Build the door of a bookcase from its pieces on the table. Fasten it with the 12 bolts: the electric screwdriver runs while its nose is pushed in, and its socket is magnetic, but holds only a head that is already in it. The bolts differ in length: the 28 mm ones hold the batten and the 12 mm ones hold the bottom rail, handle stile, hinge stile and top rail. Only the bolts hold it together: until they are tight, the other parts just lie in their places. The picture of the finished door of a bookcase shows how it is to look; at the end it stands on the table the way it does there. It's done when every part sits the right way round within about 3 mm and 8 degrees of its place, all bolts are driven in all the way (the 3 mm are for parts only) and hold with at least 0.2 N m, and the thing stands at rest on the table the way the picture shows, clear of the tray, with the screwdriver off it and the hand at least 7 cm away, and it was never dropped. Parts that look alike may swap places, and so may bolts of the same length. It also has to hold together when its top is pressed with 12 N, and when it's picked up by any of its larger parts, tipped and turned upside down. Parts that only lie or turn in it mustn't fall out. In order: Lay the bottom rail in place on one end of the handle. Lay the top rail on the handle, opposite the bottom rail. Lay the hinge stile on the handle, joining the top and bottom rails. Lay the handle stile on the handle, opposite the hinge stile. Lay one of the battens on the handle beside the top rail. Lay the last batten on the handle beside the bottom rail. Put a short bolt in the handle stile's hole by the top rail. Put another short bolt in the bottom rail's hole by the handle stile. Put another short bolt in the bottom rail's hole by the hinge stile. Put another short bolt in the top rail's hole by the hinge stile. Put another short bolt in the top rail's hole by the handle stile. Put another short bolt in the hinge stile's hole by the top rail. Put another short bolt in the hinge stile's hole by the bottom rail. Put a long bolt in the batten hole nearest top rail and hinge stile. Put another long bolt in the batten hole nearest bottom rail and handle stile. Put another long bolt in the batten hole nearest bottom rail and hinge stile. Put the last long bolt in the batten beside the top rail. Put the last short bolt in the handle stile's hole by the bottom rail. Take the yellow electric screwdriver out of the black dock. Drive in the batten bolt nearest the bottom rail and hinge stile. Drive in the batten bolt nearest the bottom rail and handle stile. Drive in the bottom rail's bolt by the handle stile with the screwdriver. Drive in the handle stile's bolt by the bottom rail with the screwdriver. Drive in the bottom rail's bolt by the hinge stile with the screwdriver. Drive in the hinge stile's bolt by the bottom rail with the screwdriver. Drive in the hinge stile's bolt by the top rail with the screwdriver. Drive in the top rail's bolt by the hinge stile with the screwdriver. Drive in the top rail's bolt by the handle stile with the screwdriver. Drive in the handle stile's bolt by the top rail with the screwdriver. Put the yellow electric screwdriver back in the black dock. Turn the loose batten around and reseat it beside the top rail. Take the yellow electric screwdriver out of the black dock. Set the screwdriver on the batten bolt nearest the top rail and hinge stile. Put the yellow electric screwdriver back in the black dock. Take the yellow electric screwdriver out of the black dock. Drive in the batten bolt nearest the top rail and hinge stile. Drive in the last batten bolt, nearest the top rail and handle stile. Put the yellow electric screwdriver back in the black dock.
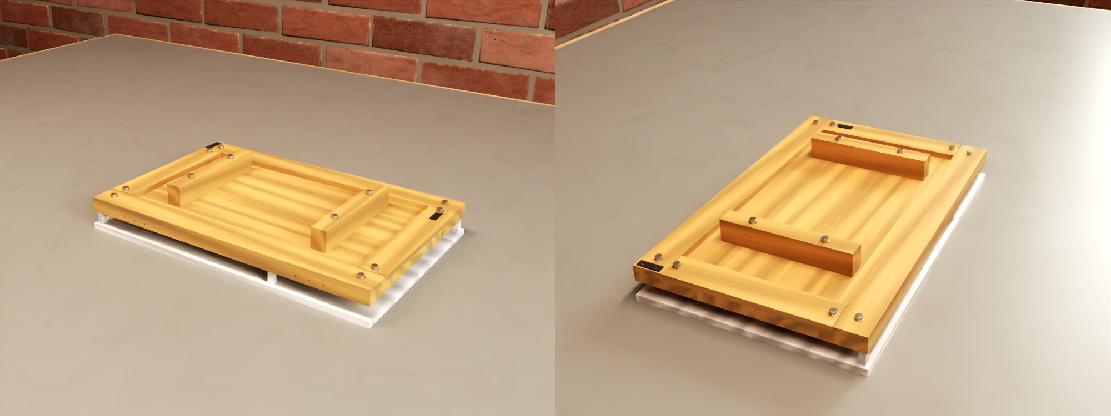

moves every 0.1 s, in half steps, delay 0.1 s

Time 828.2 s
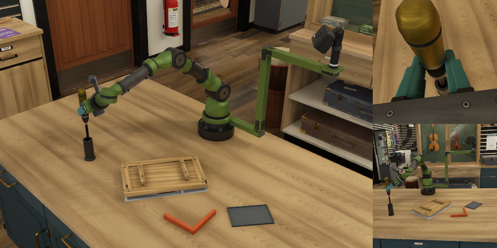C530 R400707632443558558571499570031e490660650

R520490488499494502500
R537494478502488501500
R556504467502484501500
R572510455500480500500
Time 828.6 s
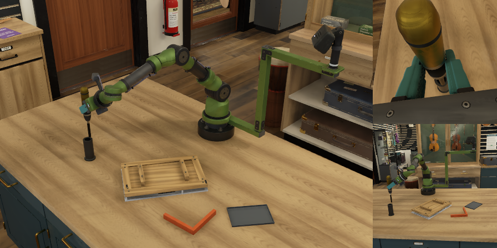C530 R405705630440557556568500574031e494656651

R580514450500478500500
R585516450500478500500
R585518448501478498500e535476510
R584518447501478498500
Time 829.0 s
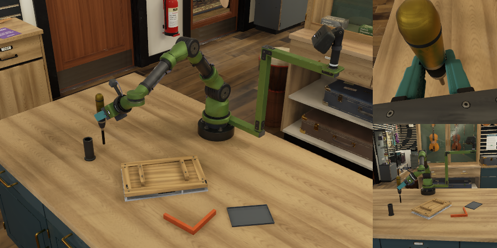C530 R421708620431557545555500584031e504649653

R583520449500478500500
R585520450500476500500
R582516451500476500500
R576514455500480500500
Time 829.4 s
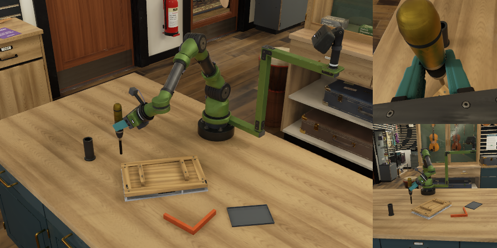C530 R439713609425557533539500592031e511645654

R564512463500484500500
R547510474500488500500
R525506486
R508500497501498498500
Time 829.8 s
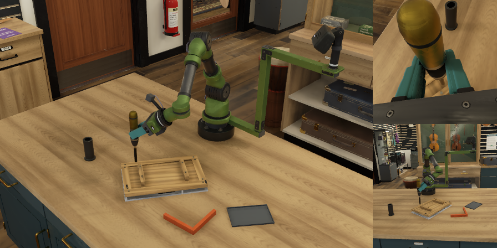C530 R453715601421557523527500596031e515644653

R500498500
R498498499
hold
hold
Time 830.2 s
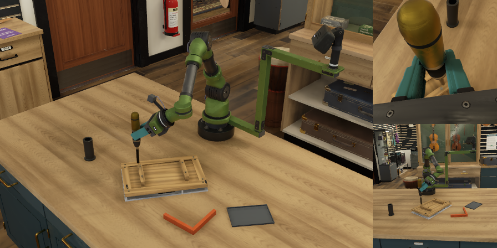C530 R454716600421558522526499596031e516644653

hold
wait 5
R500498500499500502500
hold
hold
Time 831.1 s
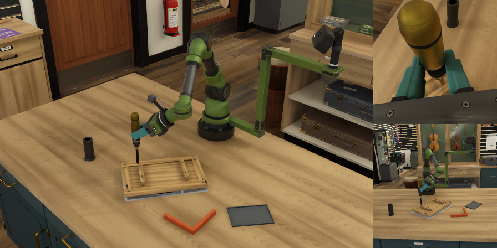C530 R454716600421557522526500596031e516644653

hold
hold
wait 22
R503500499
R503500497
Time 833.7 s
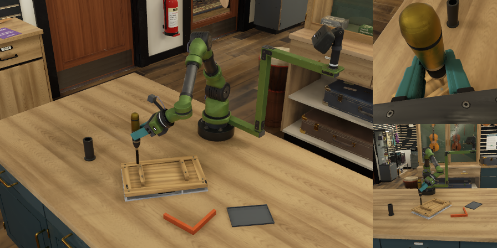C530 R454716600421557522526500596031e516644653

R507500494
R510498491
R510500491
R507502492
